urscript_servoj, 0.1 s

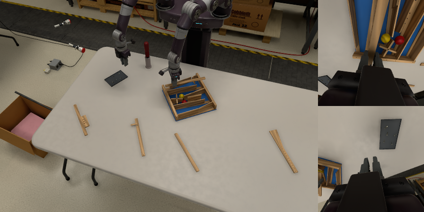R joints 22 35 51 60 0 34 0, 460 -354 192, 0 1 -100, -38 -93 -1, 14. L joints -25 75 -4 85 -1 24 147, 475 -5 115, 1 1 -100, 85 52 1, 19. Torso joints 850. Base. Camera 1612 323 1372, -58 -23 -78, -32 95 -4
servoj([0.3846, 0.6030, 0.8950, 1.0454, 0.0063, 0.5984, -0.0042]) # right
rq_move(218) # right
servoj([-0.4312, 1.3143, -0.0724, 1.4830, -0.0091, 0.4124, 2.5621]) # left
rq_move(204) # left
set_torso([0.850])
set_base([0.000, 0.000, 0.0000])

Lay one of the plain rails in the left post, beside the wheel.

servoj([0.3762, 0.6062, 0.8929, 1.0427, 0.0002, 0.6010, 0.0087]) # right
servoj([-0.4239, 1.3183, -0.0734, 1.4780, -0.0003, 0.4154, 2.5468]) # left
rq_move(230) # left
set_base([-0.010, -0.010, -0.0017])
